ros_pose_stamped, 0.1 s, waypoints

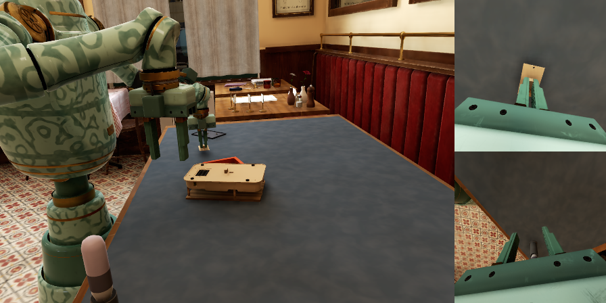R 378 -409 260, 0 -1 -100, 94 -34 0, 49. L 405 359 38, 0 0 -100, 99 11 0, 7. Base. Camera 475 -1046 465, 2 95 -31, 100 -4 -6
right_pose: {position: {x: 0.3776, y: -0.4093, z: 0.2605}, orientation: {x: 0.818, y: 0.575, z: -0.001, w: 0.002}}
right_gripper: {position: 0.0485}
left_pose: {position: {x: 0.4048, y: 0.3594, z: 0.0383}, orientation: {x: 0.666, y: 0.746, z: 0.001, w: 0.000}}
left_gripper: {position: 0.0067}
base: {forward: 0.0000, left: 0.0000, turn_left: 0.000}

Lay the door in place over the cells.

right_pose: {position: {x: 0.3778, y: -0.4088, z: 0.2604}, orientation: {x: 0.820, y: 0.572, z: 0.001, w: 0.000}}
left_pose: {position: {x: 0.4044, y: 0.3600, z: 0.0434}, orientation: {x: 0.665, y: 0.747, z: 0.001, w: 0.000}}
left_gripper: {position: 0.0000}
base: {forward: 0.0000, left: 0.0004, turn_left: 0.000}
